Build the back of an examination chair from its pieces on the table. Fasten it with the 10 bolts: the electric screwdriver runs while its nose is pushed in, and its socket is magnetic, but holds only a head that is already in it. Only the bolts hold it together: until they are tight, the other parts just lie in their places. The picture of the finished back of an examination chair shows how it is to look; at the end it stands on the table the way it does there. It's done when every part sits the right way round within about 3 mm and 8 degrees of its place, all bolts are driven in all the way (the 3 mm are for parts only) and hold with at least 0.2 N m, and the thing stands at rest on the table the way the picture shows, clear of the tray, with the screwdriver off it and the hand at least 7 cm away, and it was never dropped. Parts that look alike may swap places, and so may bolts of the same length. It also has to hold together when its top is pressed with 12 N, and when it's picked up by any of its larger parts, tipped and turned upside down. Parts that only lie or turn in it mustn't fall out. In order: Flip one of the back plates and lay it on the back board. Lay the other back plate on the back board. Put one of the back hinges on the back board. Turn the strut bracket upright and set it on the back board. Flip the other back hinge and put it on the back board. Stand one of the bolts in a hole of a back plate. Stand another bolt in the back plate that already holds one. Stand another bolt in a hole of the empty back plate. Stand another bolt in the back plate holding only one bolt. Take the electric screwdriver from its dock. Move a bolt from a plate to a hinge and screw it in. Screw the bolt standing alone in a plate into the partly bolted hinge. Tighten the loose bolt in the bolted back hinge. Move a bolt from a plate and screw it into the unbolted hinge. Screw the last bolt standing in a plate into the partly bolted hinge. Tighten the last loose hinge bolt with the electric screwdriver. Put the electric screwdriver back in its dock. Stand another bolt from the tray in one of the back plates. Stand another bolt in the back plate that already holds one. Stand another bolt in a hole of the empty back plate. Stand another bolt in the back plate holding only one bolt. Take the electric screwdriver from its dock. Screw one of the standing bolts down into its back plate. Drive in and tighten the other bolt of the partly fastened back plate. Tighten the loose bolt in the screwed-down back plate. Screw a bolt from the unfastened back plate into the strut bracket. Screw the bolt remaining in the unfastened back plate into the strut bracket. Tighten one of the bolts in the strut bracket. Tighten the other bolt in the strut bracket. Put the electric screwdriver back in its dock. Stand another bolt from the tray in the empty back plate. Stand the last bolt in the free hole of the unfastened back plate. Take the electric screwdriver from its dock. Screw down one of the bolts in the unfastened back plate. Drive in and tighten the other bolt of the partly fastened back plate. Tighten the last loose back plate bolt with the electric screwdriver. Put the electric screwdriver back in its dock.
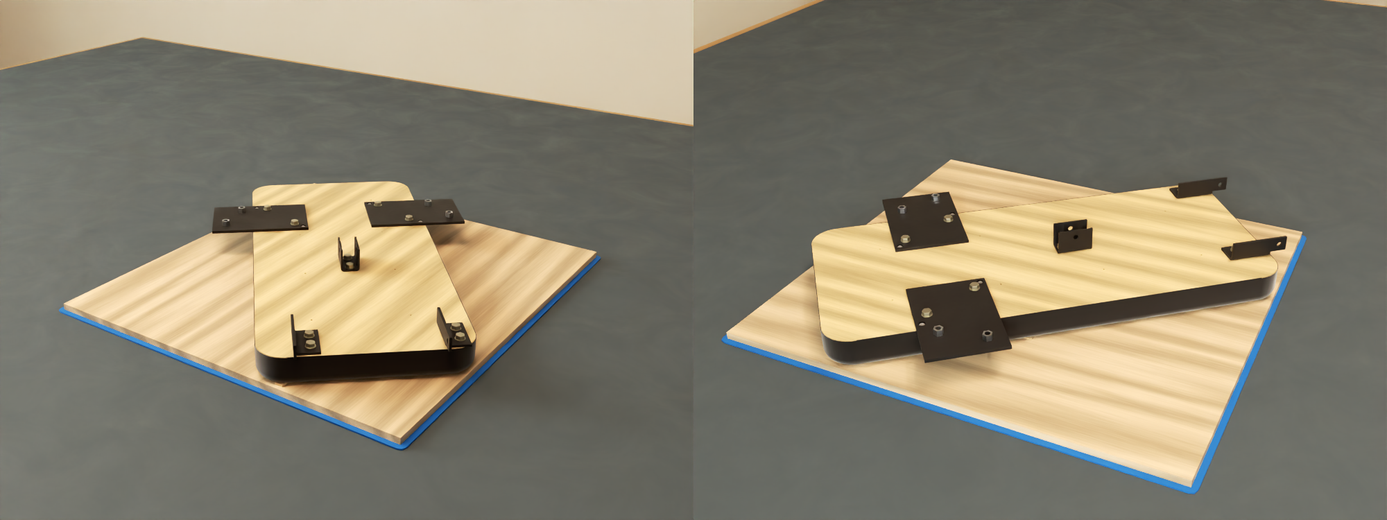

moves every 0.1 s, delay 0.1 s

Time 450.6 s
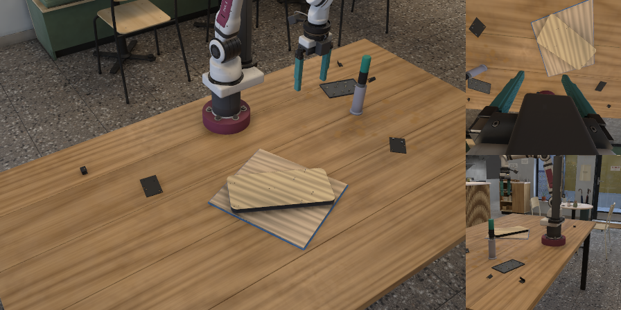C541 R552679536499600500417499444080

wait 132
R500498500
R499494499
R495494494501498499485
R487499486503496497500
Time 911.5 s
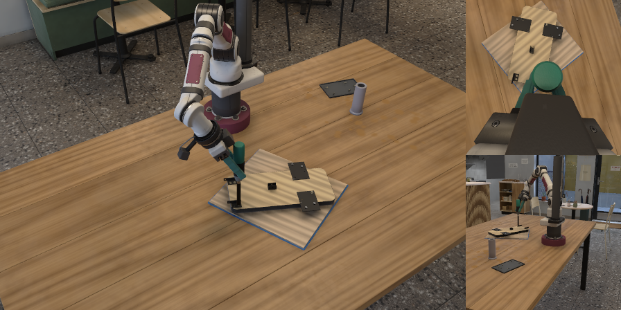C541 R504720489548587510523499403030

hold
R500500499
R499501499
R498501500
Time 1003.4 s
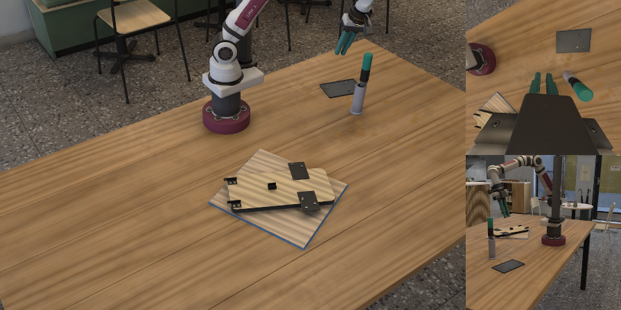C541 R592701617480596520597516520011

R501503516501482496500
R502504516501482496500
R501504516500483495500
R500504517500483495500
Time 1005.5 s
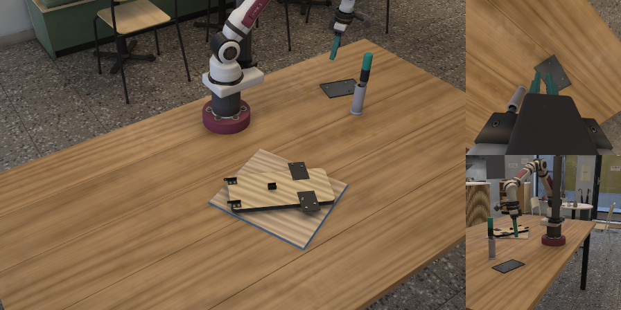C541 R593723648490599502534501594011

R497547509501491497500
R497539505501495498500
R497530503501497498500
R498520502
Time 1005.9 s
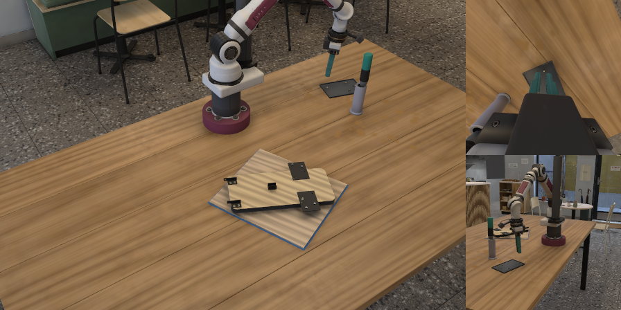C541 R592742652492600502521500598011

R500512501501499499500
hold
hold
R500500500
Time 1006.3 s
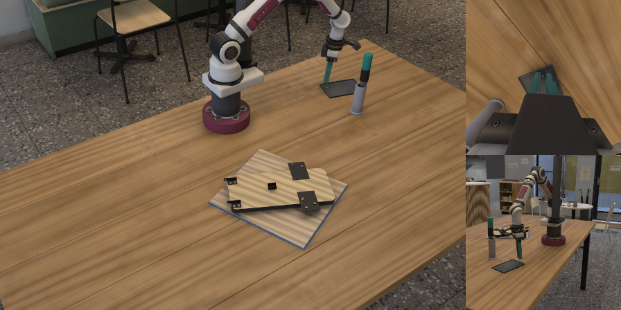C541 R591750653493600502518499598011

hold
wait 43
R502502499500499500500
R505504499500498500500
R508507499500498500500
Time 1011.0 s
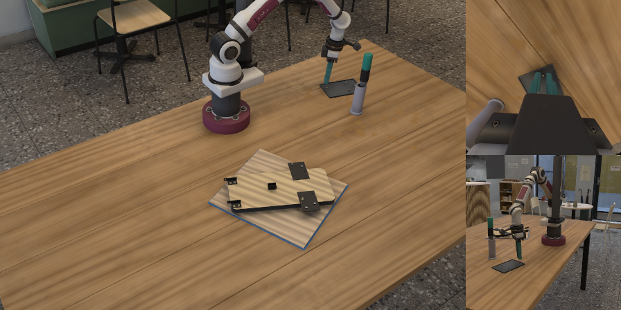C541 R591750653493600503518499598011

R510510500500497500500
R507512500
R503512499500499500500
R501509499
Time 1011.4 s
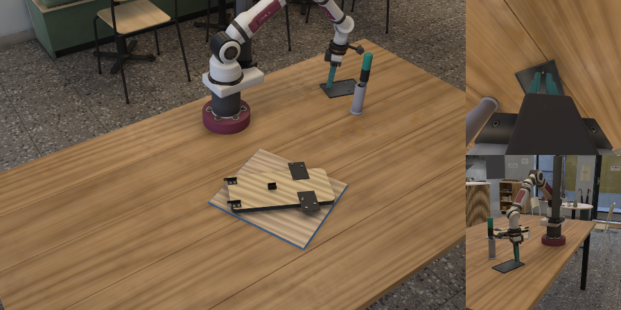C541 R595755653493600502514499599011

R500506500
hold
hold
hold
R500500500500500500489
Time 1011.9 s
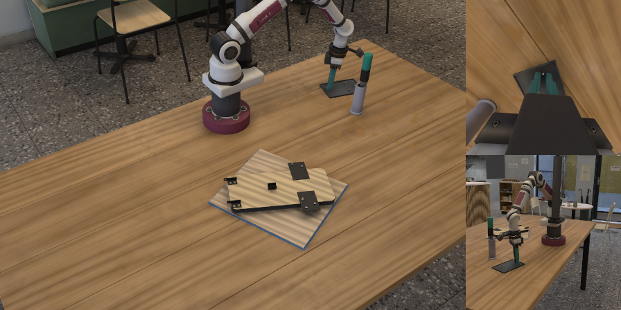C541 R595757653493600502514499599011

hold
hold
hold
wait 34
R500497500
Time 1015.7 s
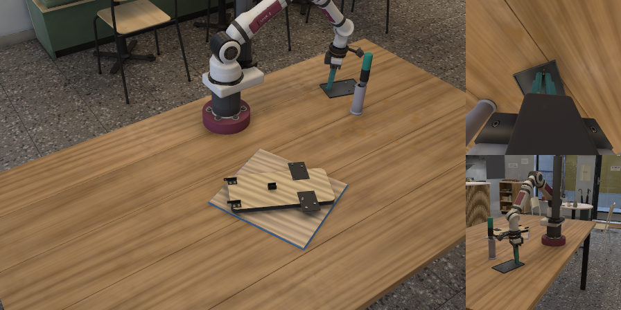C541 R595757653493600502514499599006

R501493501500500499500
R503486501500500498500
R505479501501500498500
R510469501501501496500
